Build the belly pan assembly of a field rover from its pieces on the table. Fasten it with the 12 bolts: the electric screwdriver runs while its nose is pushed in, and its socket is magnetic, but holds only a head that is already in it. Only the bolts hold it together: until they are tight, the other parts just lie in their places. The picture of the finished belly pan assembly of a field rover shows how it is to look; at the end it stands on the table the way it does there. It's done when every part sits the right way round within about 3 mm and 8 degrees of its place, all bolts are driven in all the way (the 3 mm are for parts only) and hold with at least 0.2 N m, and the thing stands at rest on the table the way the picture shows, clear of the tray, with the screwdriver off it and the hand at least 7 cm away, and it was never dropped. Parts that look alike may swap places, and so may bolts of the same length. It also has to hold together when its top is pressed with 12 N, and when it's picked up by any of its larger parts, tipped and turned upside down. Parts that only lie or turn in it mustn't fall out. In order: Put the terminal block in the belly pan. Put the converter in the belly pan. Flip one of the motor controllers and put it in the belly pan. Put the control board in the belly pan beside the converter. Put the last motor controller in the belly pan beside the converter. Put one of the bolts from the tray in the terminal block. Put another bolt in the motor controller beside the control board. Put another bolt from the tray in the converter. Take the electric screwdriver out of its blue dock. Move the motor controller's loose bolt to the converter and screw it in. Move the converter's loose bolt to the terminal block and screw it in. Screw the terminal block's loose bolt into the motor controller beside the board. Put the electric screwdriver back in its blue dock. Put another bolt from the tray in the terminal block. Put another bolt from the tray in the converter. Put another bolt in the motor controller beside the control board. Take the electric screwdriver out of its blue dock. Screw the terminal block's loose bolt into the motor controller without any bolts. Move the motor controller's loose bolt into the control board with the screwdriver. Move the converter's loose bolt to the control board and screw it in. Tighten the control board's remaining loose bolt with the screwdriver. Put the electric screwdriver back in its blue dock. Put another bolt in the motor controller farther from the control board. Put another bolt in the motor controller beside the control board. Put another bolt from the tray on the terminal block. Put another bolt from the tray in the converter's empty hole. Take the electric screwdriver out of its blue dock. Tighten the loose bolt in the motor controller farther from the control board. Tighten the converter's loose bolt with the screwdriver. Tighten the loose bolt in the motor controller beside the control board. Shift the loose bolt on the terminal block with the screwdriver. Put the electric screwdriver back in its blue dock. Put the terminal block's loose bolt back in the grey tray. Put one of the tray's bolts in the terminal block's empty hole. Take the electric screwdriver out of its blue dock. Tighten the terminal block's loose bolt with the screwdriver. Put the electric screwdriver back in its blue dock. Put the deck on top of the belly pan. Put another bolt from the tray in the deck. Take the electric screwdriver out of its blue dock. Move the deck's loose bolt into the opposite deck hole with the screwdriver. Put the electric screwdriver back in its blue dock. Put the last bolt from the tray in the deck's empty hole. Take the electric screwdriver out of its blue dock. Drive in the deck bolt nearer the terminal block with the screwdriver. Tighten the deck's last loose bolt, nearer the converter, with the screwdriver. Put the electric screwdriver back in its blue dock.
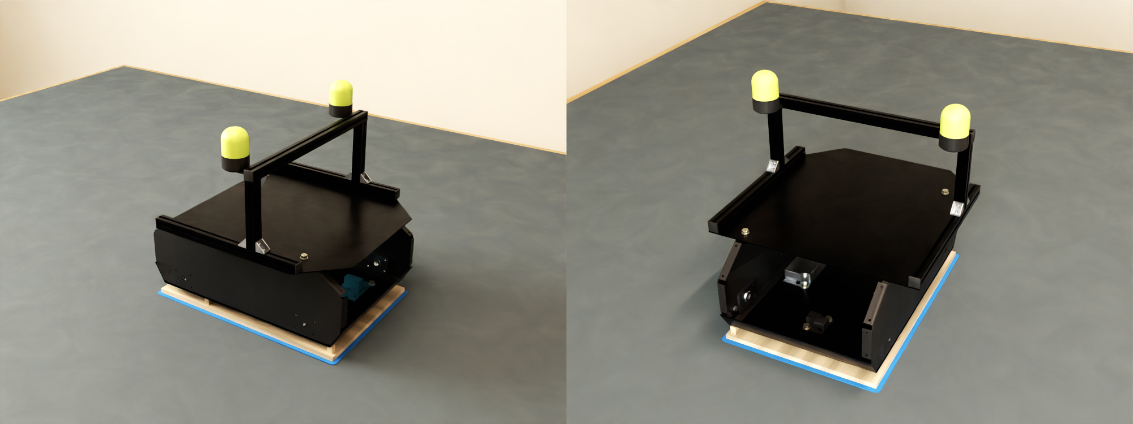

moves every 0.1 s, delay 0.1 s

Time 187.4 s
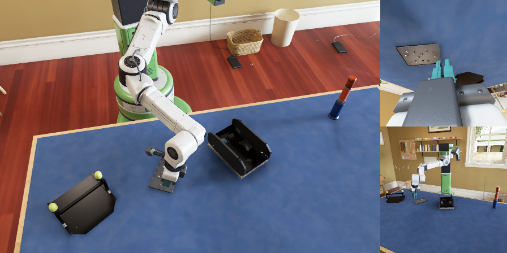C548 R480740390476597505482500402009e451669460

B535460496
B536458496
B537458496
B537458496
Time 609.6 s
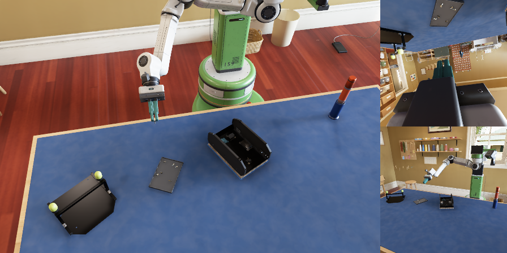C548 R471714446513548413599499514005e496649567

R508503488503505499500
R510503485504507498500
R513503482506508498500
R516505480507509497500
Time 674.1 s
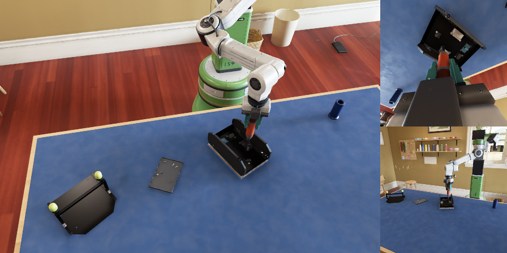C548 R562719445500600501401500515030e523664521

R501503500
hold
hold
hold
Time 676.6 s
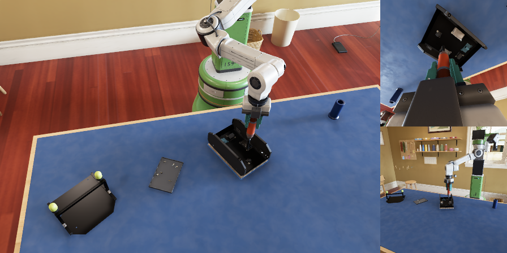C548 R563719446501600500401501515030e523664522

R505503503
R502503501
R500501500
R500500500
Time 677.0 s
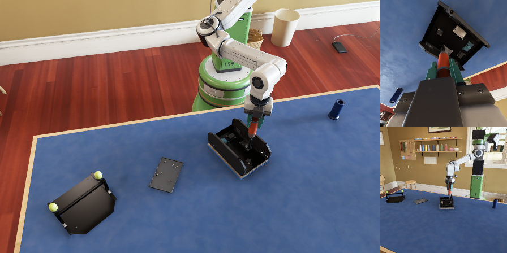C548 R565720447501600500401501515030e523665522

R500500501
R500501501
hold
R500500500
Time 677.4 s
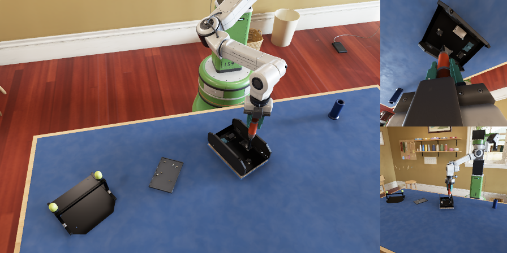C548 R565721447501600500401501515030e524666523

R500500500
hold
hold
hold
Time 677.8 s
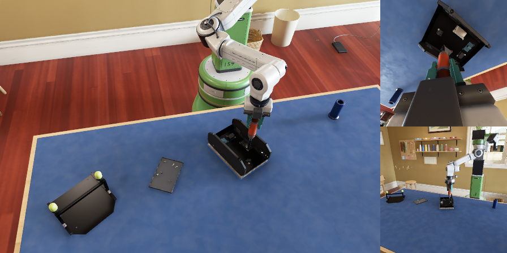C548 R565721447501600500401501515030e524666523

hold
hold
hold
hold
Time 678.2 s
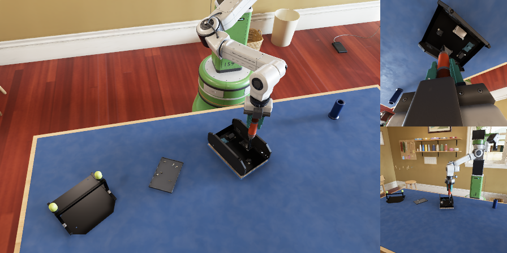C548 R565721447501600500401501515030e524666523

hold
R500499500
R500497500
hold
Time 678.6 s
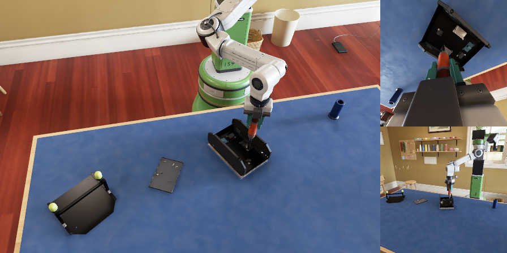C548 R565721447501600501401501515030e524666523

R499497500
hold
R499499501
R499500501
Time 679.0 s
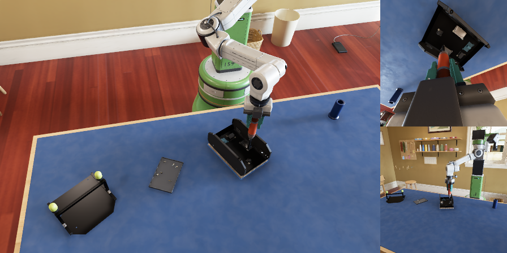C548 R564720447501600500401501515030e523666523

R500501500
hold
hold
hold
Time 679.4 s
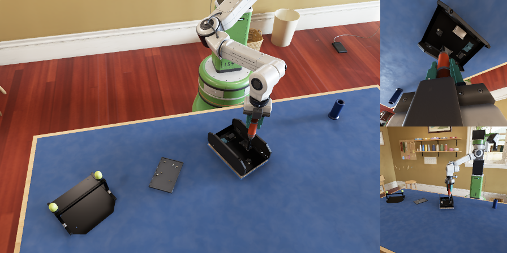C548 R564721447501600501401501515030e524666523

hold
hold
hold
hold
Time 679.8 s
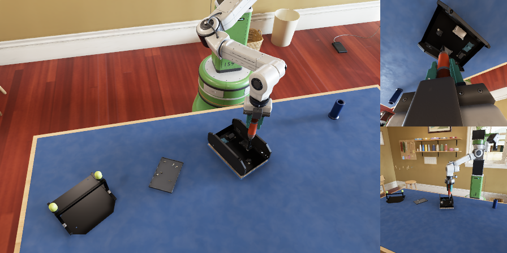C548 R564721447501600501401501515030e524666523

hold
hold
R500499501
R501500501
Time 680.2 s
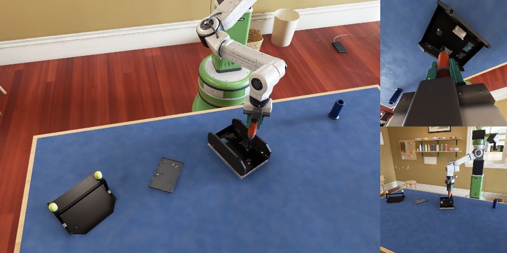C548 R564721447501600501401501515030e524666523

hold
R501500500
hold
R501500500
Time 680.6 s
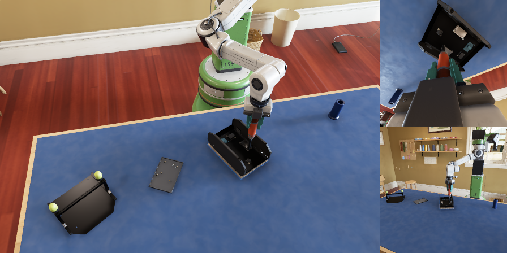C548 R565721447501600500401501515030e524666523

R500500500
Re499497499
hold
hold
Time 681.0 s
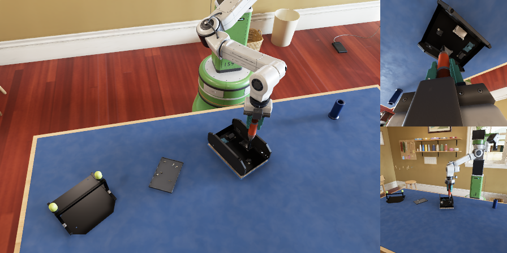C548 R565722447501600501401501515030e524666523

hold
hold
hold
hold
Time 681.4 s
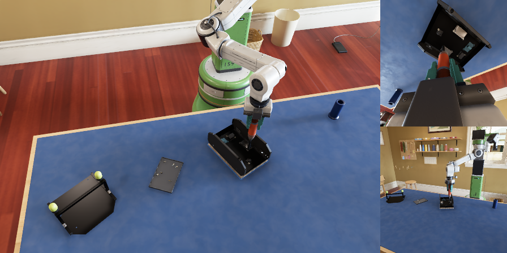C548 R565722447501600501401501515030e523666523

hold
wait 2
R500500501
hold
hold
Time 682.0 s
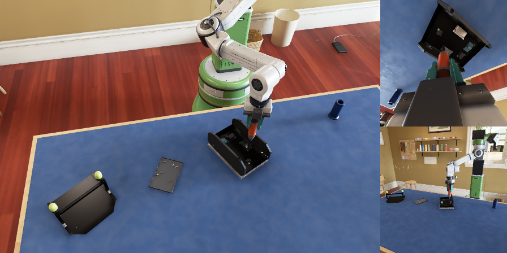C548 R565722447501600500401501515030e523666523

R500500500
hold
hold
hold
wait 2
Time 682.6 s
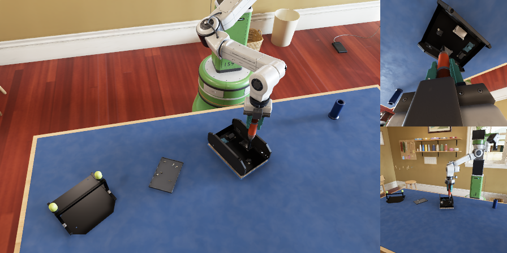C548 R565722447501600500401501515030e523666523

hold
hold
R500499500
R500498500
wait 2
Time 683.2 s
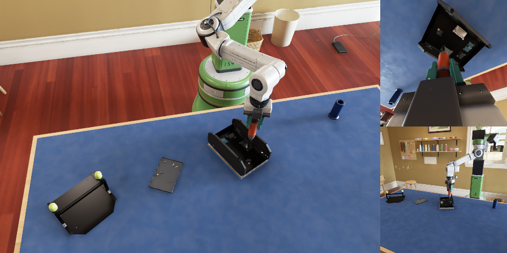C548 R565722447501600501401501515030e523666523

R499498501
hold
hold
R500500500
hold
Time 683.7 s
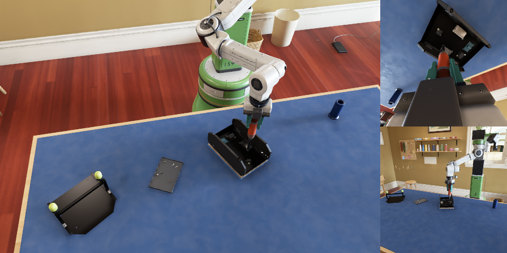C548 R564722447501600500401501515030e523666523

hold
hold
hold
hold
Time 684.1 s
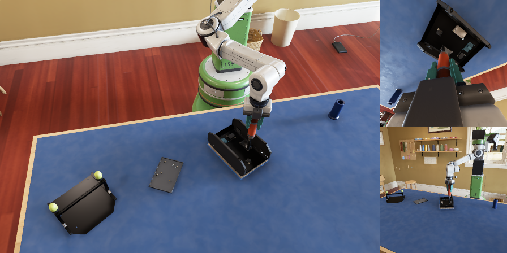C548 R564722447501600500401501515030e523666523

hold
hold
hold
hold
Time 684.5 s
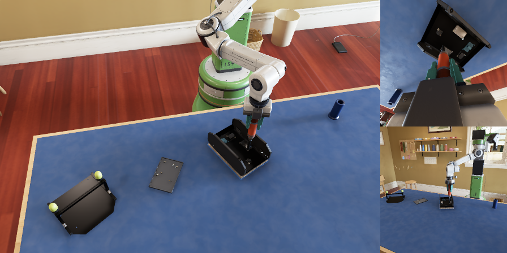C548 R564722447501600500401501515030e523666523

hold
R500500500
hold
hold
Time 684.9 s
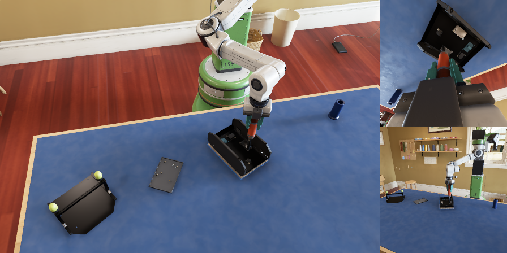C548 R564722447501600500401501515030e523666523

hold
hold
hold
hold
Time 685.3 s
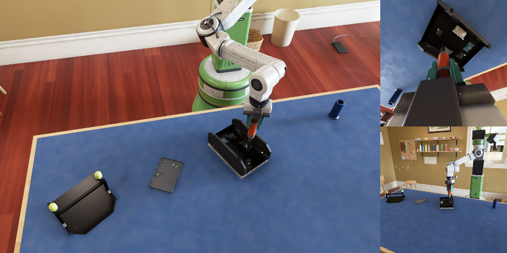C548 R564722447501600500401501515030e523666523

hold
hold
hold
hold
hold
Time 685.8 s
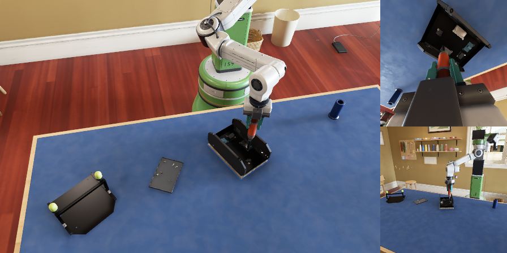C548 R564722447501600500401501515030e523666523

hold
hold
hold
hold
